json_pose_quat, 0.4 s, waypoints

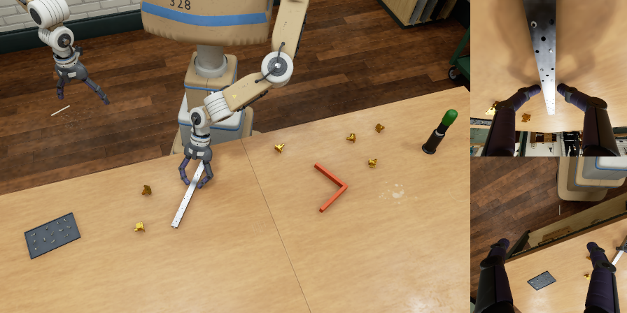R 357 -337 226, 0 0 -100, 0 100 0, 126, tips 0 -74 146, 0 74 147. L 485 25 15, 49 -10 -87, 19 98 0, 26, tips 0 22 144, 0 -21 145. Base. Camera 1161 253 1131, -58 -8 -81, -14 99 1
{"right": {"position": [0.357, -0.337, 0.226], "rotation": [0.002, -0.001, -1.000, -0.001], "gripper": 0.126, "thumb": [0.000, -0.074, 0.146], "index": [0.000, 0.074, 0.147]}, "left": {"position": [0.485, 0.025, 0.015], "rotation": [0.256, 0.092, 0.962, -0.025], "gripper": 0.026, "thumb": [0.000, 0.022, 0.144], "index": [0.000, -0.021, 0.145]}, "base": [0.000, 0.000, 0.000]}

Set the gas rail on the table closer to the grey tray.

{"right": {"position": [0.358, -0.337, 0.225]}, "left": {"position": [0.485, 0.025, 0.014], "gripper": 0.053, "thumb": [0.000, 0.035, 0.145], "index": [0.000, -0.034, 0.147]}}
